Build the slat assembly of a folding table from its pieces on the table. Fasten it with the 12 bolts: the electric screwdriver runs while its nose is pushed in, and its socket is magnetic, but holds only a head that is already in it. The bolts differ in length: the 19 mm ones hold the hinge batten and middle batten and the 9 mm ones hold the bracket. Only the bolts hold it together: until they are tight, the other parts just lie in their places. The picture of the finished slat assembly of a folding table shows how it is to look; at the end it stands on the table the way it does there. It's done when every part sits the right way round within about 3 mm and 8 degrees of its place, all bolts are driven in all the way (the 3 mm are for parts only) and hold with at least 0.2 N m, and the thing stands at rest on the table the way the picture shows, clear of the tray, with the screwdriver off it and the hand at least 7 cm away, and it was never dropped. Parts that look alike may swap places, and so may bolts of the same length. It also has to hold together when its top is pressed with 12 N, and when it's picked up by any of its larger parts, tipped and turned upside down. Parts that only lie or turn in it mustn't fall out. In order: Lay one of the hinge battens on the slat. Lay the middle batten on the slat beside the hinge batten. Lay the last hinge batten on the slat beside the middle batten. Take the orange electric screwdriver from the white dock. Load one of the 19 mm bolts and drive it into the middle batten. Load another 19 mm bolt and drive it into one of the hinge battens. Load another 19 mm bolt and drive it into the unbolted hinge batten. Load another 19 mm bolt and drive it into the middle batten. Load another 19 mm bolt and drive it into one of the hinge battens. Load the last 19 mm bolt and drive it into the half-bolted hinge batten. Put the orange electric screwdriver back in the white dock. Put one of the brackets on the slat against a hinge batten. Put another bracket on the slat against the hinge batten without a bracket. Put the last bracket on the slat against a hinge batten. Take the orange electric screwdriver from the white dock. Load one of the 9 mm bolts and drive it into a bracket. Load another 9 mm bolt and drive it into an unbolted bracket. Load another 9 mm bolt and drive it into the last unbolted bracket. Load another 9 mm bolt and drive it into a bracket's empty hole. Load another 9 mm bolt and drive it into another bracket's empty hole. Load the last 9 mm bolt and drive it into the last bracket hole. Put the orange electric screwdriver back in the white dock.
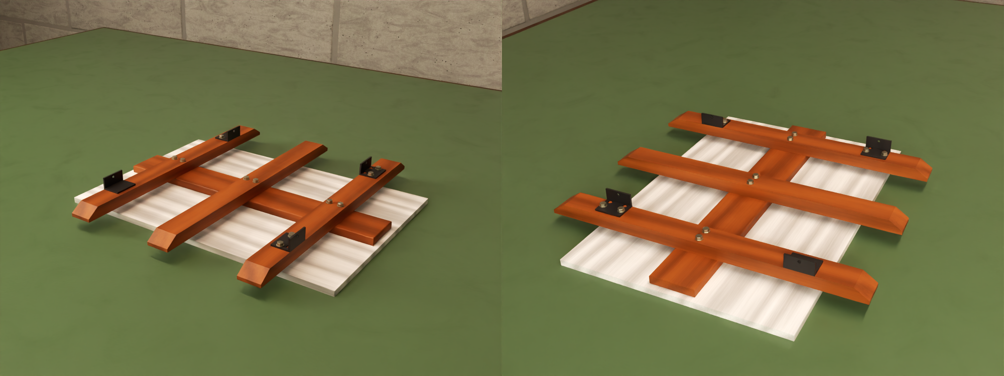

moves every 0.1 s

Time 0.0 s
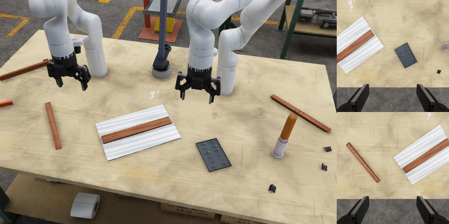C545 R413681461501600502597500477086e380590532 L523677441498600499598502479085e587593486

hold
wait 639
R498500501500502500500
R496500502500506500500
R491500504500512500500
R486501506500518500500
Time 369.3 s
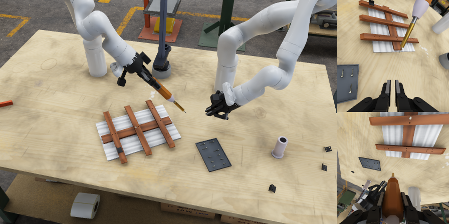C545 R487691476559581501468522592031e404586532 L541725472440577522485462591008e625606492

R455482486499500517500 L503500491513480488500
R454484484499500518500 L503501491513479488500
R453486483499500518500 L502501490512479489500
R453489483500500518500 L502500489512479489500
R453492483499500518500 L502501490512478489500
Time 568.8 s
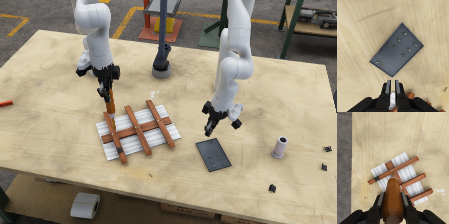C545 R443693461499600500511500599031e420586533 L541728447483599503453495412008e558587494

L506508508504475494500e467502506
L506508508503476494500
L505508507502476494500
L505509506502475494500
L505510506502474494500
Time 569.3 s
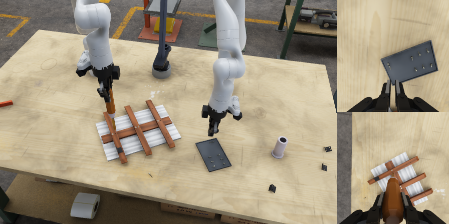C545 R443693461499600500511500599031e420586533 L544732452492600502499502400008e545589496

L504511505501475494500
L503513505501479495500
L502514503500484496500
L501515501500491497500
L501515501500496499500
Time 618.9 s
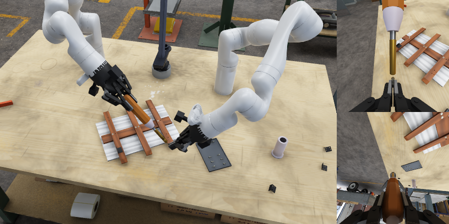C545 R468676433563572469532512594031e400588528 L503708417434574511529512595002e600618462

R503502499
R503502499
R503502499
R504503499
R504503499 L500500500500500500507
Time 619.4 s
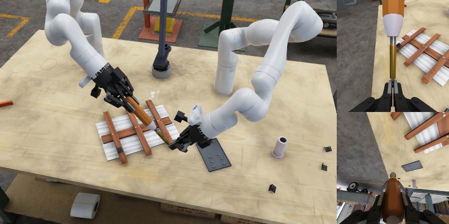C545 R469677432563571469532512594031e401589526 L503709416434574511529512595002e600618462

R504503499
R505504499
R506504499
R505504499
R504504500
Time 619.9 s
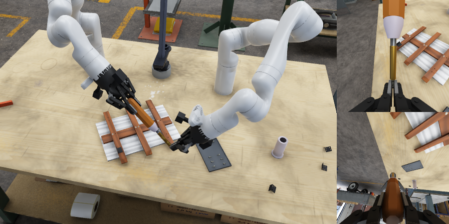C545 R471678431563572469532512594031e401589526 L504709416434575510529512595002e600618462

hold
R503502500
R501500501
R500499501
R499499501 L496497502
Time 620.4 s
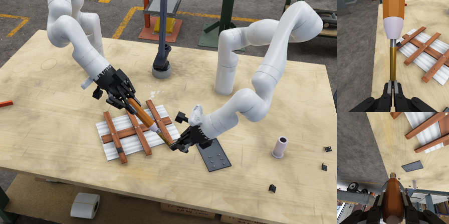C545 R470678431563571469532512594031e401589526 L504709416434575511529512595002e600618462

R499499501
R500499501
hold
hold
hold
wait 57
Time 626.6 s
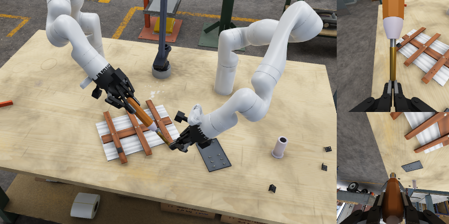C545 R470678432563572469532512594031e401589526 L503709416434574511529512595002e600618462

R500499500 L498500501500500500514
L498500501500500500503
R500498500
hold
R498497500 L502499499
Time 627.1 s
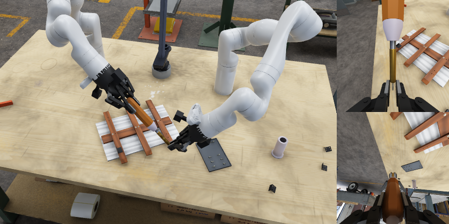C545 R470678432563572470532511594031e401589526 L502708417434574511529512595011e600618462

L504498498
L507495498
R497497500 L512491498502498499500
R494497502 L516488499504495498500
R488496505501501504500 L519488500507490496500
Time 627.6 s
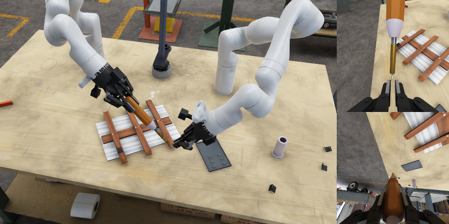C545 R468677432563572470533511594031e400589527 L508704416435575510524508597008e601615464

R487491510502500505500 L517491503511486495500
R483491517504499508500 L513496506514483493500
R477496522506500513500 L513500508515480492500
R475501527508500518500 L511502510515479491500
R474505531510500521500 L511504510515478491500
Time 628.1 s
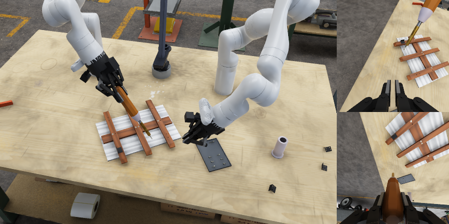C545 R457675444544587479530508595031e405585535 L515704420442581509489481597008e596606472

R473511532511500522500 L510504511515478492500
R474514532511500522500 L511505510514478492500
R477518530510500521500 L510506511513478492500
R480520525509500520500 L510506511513478492500
R484523519508500516500 L511506510512477492500
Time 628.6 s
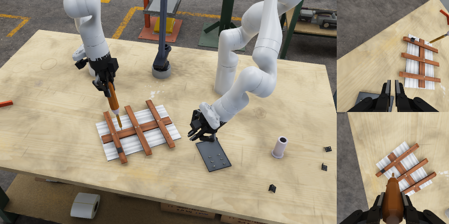C545 R445684459507600496528502596031e415584536 L521707425451587508447462576008e589598478

R489523513506500511500 L510507511512477492500
R494520508503499506500 L509507511512477492500
R499515504501499503500 L510508511512476492500
R500509501 L509507511511476492500
R499504500 L509507511510476492500
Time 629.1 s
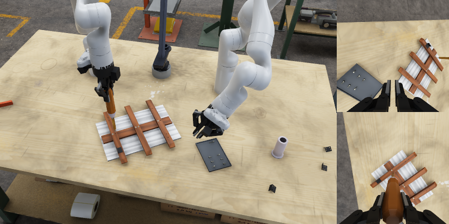C545 R443693461499600500528500596031e419586533 L526711430460591508415460535008e581593484

L509507510509476492500
R500499500 L509508510509476492500
L508508511509475492500
L509507511509475493500
L509508510508475493500
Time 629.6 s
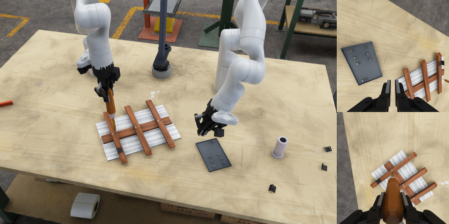C545 R443693461499600500528500596031e419586533 L532716436469595507406470486008e573589489

L509509510507475493500
L507508511507475493500
L508509510507474493500
L508509510506475493500e477497508
L508509509505475493500
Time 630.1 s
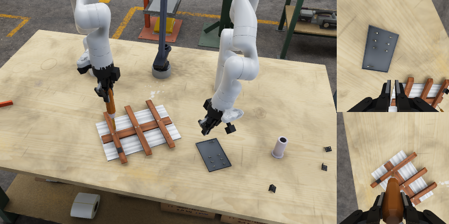C545 R443693461499600500528500596031e419586533 L537721442477597506421485440008e564587493

L507508510504475493500e475498508
L507509510504475493500e473499507
L507509509504475494500
L507510509503475494500
L507511509503475494500
